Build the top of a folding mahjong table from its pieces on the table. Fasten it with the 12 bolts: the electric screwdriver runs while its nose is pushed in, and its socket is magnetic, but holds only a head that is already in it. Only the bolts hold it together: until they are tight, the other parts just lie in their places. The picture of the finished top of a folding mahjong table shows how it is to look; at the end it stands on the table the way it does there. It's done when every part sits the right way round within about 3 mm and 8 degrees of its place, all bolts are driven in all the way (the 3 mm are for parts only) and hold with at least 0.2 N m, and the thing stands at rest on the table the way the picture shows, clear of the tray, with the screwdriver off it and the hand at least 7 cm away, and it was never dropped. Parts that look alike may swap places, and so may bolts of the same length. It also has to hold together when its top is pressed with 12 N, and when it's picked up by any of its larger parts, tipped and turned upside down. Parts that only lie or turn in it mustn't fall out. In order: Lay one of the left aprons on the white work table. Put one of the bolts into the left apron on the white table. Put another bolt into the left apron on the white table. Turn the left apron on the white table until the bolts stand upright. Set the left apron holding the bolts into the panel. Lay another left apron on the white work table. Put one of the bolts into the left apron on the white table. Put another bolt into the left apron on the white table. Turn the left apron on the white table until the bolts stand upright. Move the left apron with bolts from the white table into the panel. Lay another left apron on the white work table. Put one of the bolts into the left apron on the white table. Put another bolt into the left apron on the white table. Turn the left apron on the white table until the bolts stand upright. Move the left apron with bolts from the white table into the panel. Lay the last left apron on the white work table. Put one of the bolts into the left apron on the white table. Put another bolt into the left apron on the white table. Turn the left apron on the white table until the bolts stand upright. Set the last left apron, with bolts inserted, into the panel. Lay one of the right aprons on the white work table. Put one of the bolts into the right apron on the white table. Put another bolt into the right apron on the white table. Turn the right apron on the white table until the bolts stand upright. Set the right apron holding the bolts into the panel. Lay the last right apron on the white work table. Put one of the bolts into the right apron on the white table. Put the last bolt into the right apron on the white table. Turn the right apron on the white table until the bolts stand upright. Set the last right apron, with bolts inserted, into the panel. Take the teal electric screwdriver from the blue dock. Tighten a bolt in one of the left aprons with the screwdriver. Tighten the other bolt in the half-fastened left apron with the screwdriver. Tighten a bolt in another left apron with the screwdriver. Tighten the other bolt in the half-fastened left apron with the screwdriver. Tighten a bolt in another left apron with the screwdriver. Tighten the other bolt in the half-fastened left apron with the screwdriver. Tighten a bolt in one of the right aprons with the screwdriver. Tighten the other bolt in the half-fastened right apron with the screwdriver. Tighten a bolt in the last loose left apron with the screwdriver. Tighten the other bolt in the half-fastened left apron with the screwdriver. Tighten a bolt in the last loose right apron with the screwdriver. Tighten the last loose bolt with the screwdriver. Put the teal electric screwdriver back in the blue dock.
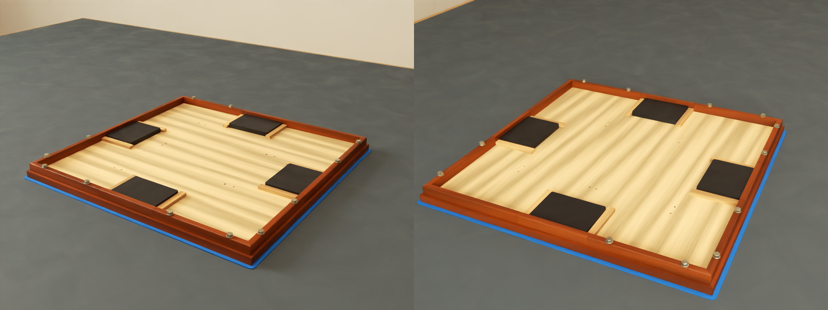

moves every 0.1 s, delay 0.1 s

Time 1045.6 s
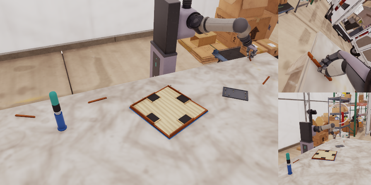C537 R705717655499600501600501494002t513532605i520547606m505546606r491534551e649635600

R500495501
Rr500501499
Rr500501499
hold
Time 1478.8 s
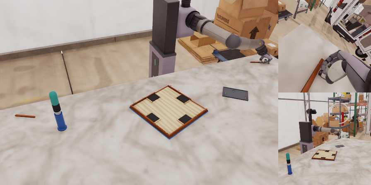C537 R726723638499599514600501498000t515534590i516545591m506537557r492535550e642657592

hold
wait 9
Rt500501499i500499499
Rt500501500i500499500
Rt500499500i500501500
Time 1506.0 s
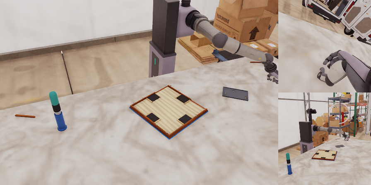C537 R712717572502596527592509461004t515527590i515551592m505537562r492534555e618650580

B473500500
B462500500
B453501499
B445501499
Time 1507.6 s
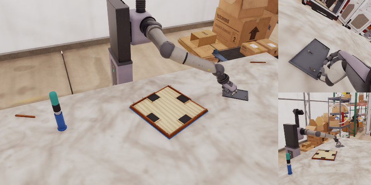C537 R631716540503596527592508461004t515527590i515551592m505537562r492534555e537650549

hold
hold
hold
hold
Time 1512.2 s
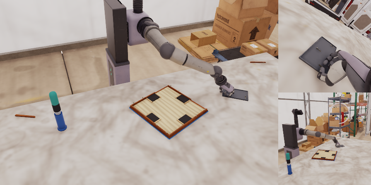C537 R633722546501596527593509464004t515527590i515551592m505537562r492534555e541651550

R500503501
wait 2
Rt500499502
hold
Rt499499502
hold
Rt499499502
R500502501
R500501501t500501500i500498499
Rt500503499i500496498m500500499r500500499
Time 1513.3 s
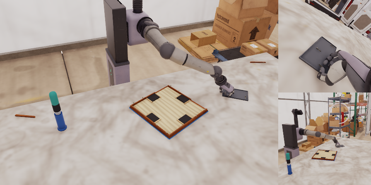C537 R633722546501596527593509464004t515527590i515551592m505537562r492534555e541651550

Rt501505498i501495497m500500497r500500497
Rt501505498i501495498
Rt500504499m500500497r500500498
Rt500503499i500497499m500500497r500500498
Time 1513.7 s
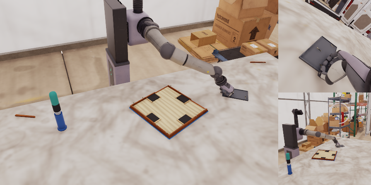C537 R633723546501596527593510464000t515532588i516546589m505537559r492534552e541651550

R500500501t499497502i499503502m500499503r500500503
R500501501t499497502i499504503m500500505
hold
R499501501m500501501
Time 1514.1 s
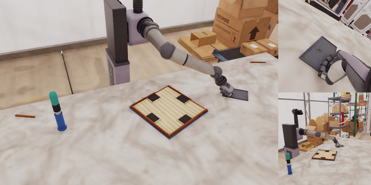C537 R633723546501596527593509464000t515531590i516548591m505536562r492534555e541651550

Rt500501500i500499500
R499502501500500500500t500503499i500497499m500500498r500500499
Rt501506498i501495498m500500497r500500497
R499501501
Rt500503499m500500497
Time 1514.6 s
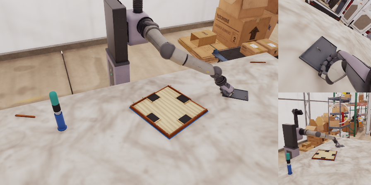C537 R633723546501596527593509464000t515534589i516545590m505536560r492534554e541651550

Rt500503499i500497499r500500498
Rt500504498i500496498m500500497r500500498
Rr500500498
Ri501496498m500500497r500500498
Rr500500498
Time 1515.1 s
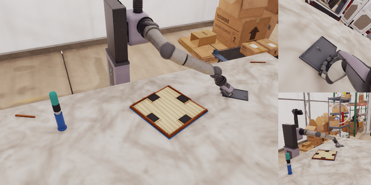C537 R633723546501596527593509464000t515534589i516545590m505537556r492534550e541651550

Rm500500498r500501498
Rm500501498
R500500501r500501499
R500498501r500501499
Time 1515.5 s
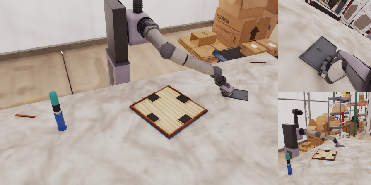C537 R633723546501596527593509464000t515534589i516545590m505537553r492535548e541651550

R500496501
R500493501
R499491501
R499492501
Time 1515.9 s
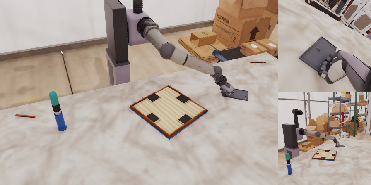C537 R633722546501596527593509464000t515534589i516545590m505538553r492536547e540651550

Rt501505498
R500497501
hold
hold
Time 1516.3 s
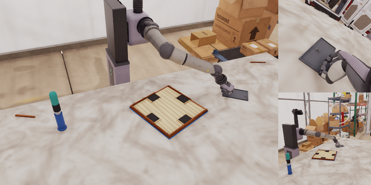C537 R633720546501596527593509464000t515534589i516545591m505538553r492536547e540651549

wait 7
Rt500504498i500496498
R500496504t500503499i500497499
R499493509499498500500t500502499
R497491522498496499500i500498499m500500501
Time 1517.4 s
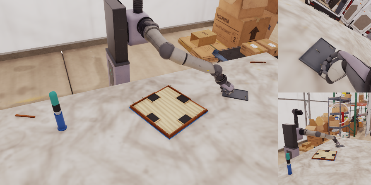C537 R633720546501596527593509464000t515534590i516545591m505538553r492536547e540651549

R495491536497493499500r500500501
R494494548497490499500t500501499m500500502
R494496554497489499500i500499499r500499502
R494498557496488499500i500498499m500500502
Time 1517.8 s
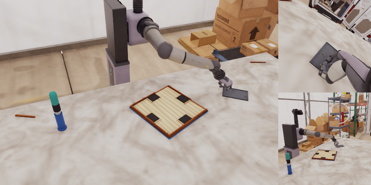C537 R631717556500597524595507470000t515534590i516545591m505537554r492536548e537650549

R494497559496488499500
R493497559496488498500r500500501
R493497558497488498500m500500501
R493498557497488498500
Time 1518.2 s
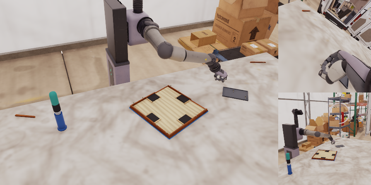C537 R629717575498598519599505484000t515534590i516545591m505537555r492535549e537650549

R494498555497489498500i500499500
R494498549497490498500
R495499541497492499500m500500501r500500501
R496499529498494499500
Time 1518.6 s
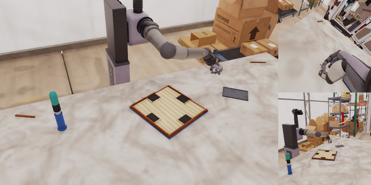C537 R626716594499599515600502497000t515534590i516545591m505537556r492535550e541651550

R497499519499496499500
R498499510
hold
hold
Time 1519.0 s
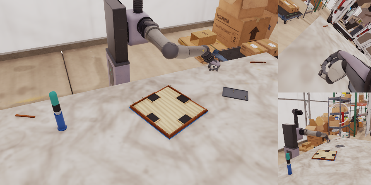C537 R625716602499599513600501503000t515534590i516545591m505537557r492535551e544651551

hold
hold
Rt501501500
B504500500
B512500500
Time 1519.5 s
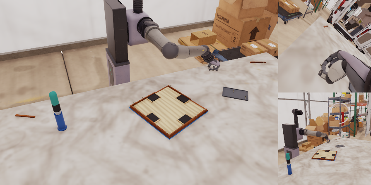C537 R625716602499599514600500503000t515534590i516545591m505537557r492535551e544651551

Ri500498499 B522500500
R502501502t500502499 B533500500
B543499500
B552499500
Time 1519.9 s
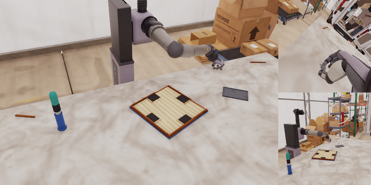C537 R635716606499599514600500503000t515534590i516545591m505537557r492535551e552651554

B559499500
B564500501
B567500501
B569499500
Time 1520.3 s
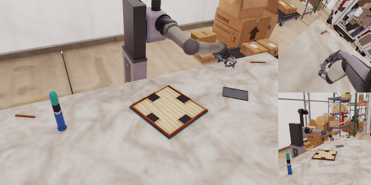C537 R662716616499599514600500503000t515534590i516545591m505537557r492535551e581651565

B570499500
B568499500
B564499501
B559499501
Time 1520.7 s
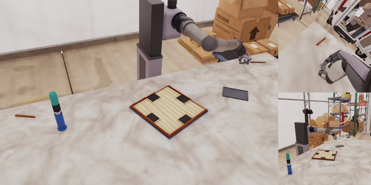C537 R686716625499599514600501503000t515534590i516545591m505537557r492535551e601651573

B552500500
B543500500
B534500500
B524500500
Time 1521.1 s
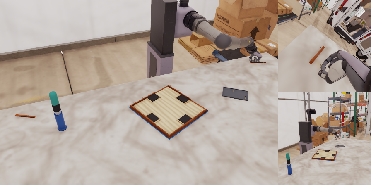C537 R707716634499599514600501503000t515534590i516545591m505537557r492535551e625651582

B513500500
hold
hold
hold
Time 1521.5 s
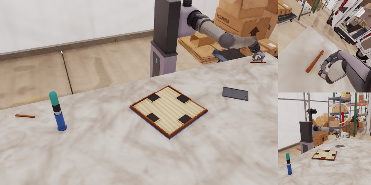C537 R710716635499599514600501503000t515534590i516545591m505537557r492535551e629651583

hold
hold
hold
hold
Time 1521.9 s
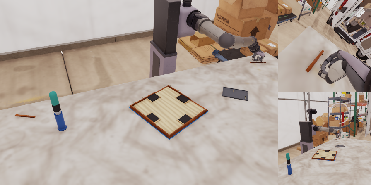C537 R709716635499599514600500503000t515534590i516545591m505537557r492535551e629651583

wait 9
R499500500
R498503499
R496507498
R496511500500501500500
R497513501
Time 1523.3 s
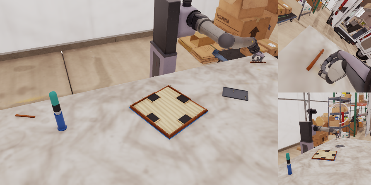C537 R709718634499599514600500503000t515534590i516545591m505537557r492535551e628652583

R498512503
R499510502
R500506502
hold
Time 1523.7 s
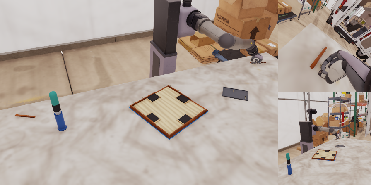C537 R708722634499599514600501502000t515534590i516545591m505537557r492535551e629652584

hold
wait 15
R500500502
R500501503
R501502505499500501500
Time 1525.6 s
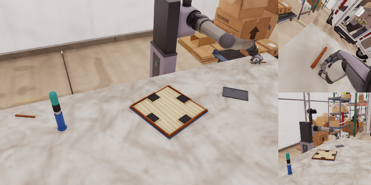C537 R708722635499599514600500502000t515534590i516545591m505537557r492535551e630652584

R501502505
R501501505
R500500504
hold
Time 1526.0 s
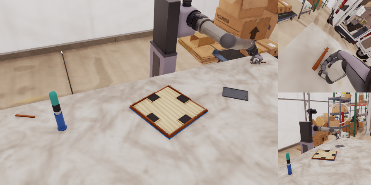C537 R709723636498599513600501502000t515534590i516545591m505537557r492535551e631653585

R499499503
R499498503
R499498503
R499498503
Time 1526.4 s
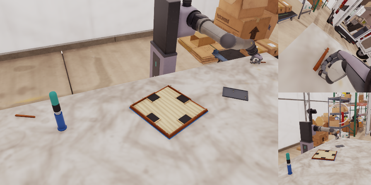C537 R709723637498599513600501502000t515534590i516545591m505537557r492535551e631653585

hold
R500500502
R500500502
R501501503
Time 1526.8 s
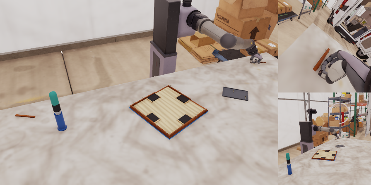C537 R708723637498599513600501502000t515534590i516545591m505537557r492535551e632653585

Rt500502499
R500500503
hold
hold
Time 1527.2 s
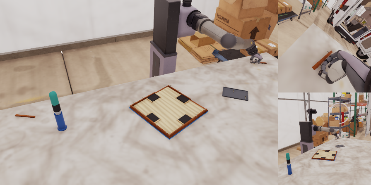C537 R709723638498599513600501502000t515534590i516545591m505537557r492535551e632653585

hold
R500499501
hold
hold
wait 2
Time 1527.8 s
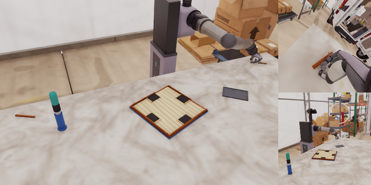C537 R709723638498599513600501502000t515534590i516545591m505537557r492535551e632653585

hold
hold
hold
hold
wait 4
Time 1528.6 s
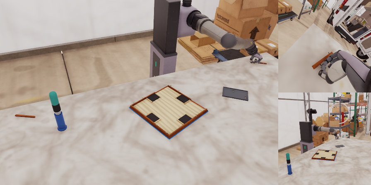C537 R709723638498599513600501502000t515534590i516545591m505537557r492535551e632653585

hold
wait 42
R499500500
R499500499
R498499497500502500500
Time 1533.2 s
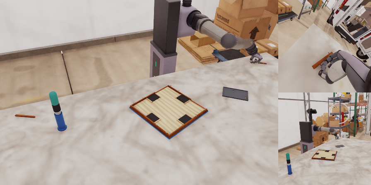C537 R709723638498599513600501502000t515534590i516545591m505537557r492535551e632653585

R498498496500506500500
R497498497500512499500
R496498498500516499500
R496498499500517500500
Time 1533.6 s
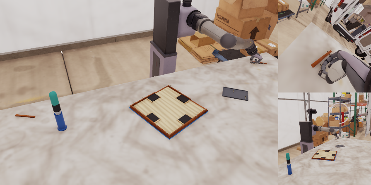C537 R708723637499599513600501496000t515534590i516545591m505537557r492535551e632653585

R497498500500515500500
R498498500500511500500
R498499501500508500500
hold
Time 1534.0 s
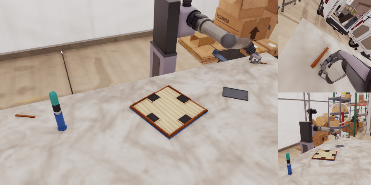C537 R707722636502599513597501477000t515534590i516545591m505537557r492535551e633653585

hold
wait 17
R500499501
R501500501
R502500502
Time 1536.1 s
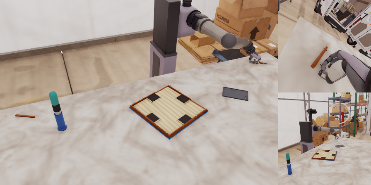C537 R707722636502599513597501474000t515534590i516545591m505537557r492535551e633653585

R502501503
R502501504
R502501504
R502501504
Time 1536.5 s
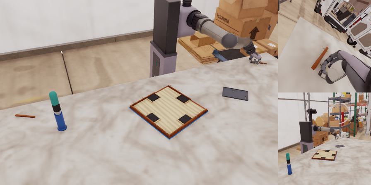C537 R708723637502599513597501474000t515534590i516545591m505537557r492535551e634653586

R501500504
R500499504
hold
R499498503
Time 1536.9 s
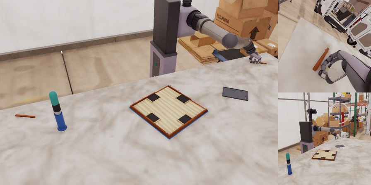C537 R708723638502599513597501474000t515534590i516545591m505537557r492535551e635653587

hold
R500499503
hold
R501500503
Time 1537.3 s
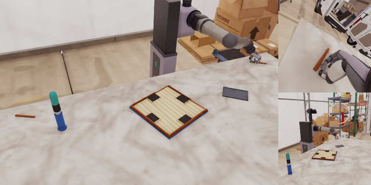C537 R708723639502599513597501474000t515534590i516545591m505537557r492535551e635653587

hold
R501500503
hold
R500500502
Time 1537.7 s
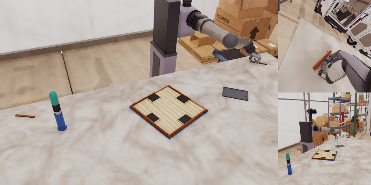C537 R708723640502599513597501474000t515534590i516545591m505537557r492535551e636654587

R500500502
hold
hold
hold
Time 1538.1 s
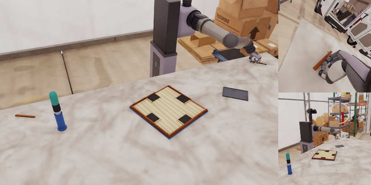C537 R709723640502599513597501474000t515534590i516545591m505537557r492535551e636654587

hold
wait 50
Rt500501500i500499500
Rt500501500i500499500
Rt500499500i500501500
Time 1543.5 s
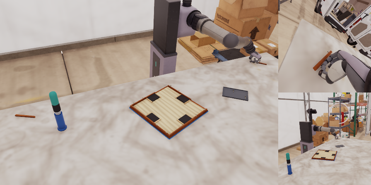C537 R709723640502599513597501474000t515534590i516545591m505537557r492535551e636654587

Rt500497500i500503500
Rt500495500i499504500
Rt500495500i499505500m500500501r500499501
Rm500499503r500499503
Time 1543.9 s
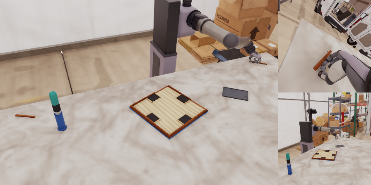C537 R709723640502599513597501474001t515530590i515549591m505537557r492535551e637654587

Rm500499503r500499503
R499499500m500499503r500500503
R499499498m500500502r500500502
R498499496m500500502
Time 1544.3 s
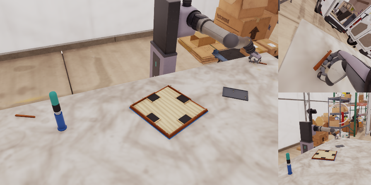C537 R708723640502599513597501474003t515528590i515551591m506536560r492534554e637654587

R496499494
R494499492
R494500492
R495500493
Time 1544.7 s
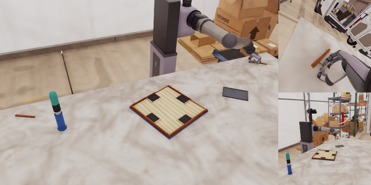C537 R707723638502599513597501474003t515528590i515551591m506536562r492534555e635653586

R497500496
R498500498
hold
hold
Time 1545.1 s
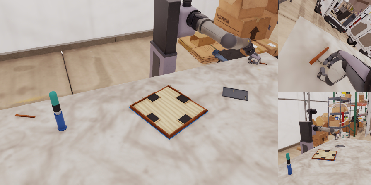C537 R706723636502599513597501474003t515528590i515551591m506536562r492534555e633653585

Rt500502500i500498500
Rt500505500i501495500
hold
Ri501495500
Rt500503500i500495500
